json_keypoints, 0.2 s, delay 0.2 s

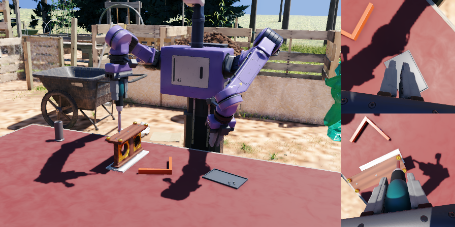R 631 -66 309, 0 0 -100, 98 -18 0, 35. L 502 272 148, -31 -30 -90, -69 72 -1, 11. Base. Camera 1642 650 593, -86 -43 -27, -45 89 2
{"right": {"points": [630.9, -66.1, 428.7, 603.9, -61.3, 308.7, 657.7, -71.1, 308.7]}, "left": {"points": [539.2, 307.7, 256.0, 491.5, 282.8, 147.6, 513.2, 260.2, 147.8]}, "base": [0.0, 0.0, 0.000]}

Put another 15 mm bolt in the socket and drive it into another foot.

{"right": {"points": [630.9, -66.2, 427.5, 608.9, -62.1, 307.5, 653.0, -70.1, 307.5]}, "left": {"points": [525.8, 334.0, 235.7, 505.6, 336.6, 116.4, 525.2, 312.3, 116.6]}}
